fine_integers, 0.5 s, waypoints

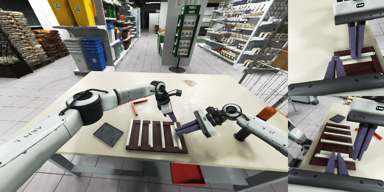R 469 -162 38, 0 75 -66, 100 1 0, 9. L 548 -153 44, 0 -48 -88, -100 -1 0, 6. Base. Head 4 38. Camera 156 6 523, 79 5 -61, 7 -100 0
46884,-16224,3796,-17141,-17272,-7760,887,54842,-15299,4392,19501,-19400,4955,615,0,0,0,692,6622

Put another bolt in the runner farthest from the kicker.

46804,-16237,3409,-17193,-17283,-7671,944,54955,-15271,3836,19501,-19400,4948,0,3,-10,-2,697,6622
